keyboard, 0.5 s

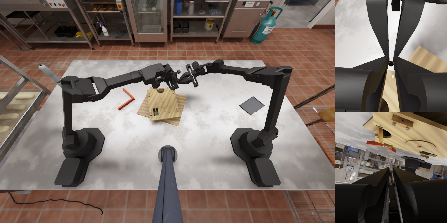R 71 528 528, -90 37 -22, 34 29 -90, 4. L 58 512 518, 45 78 43, 34 30 -89, 6. Head 0 60. Camera 1412, 0 87 50, 100 0 0

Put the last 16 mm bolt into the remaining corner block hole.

R> d7 r1 s1 z7 L> x6
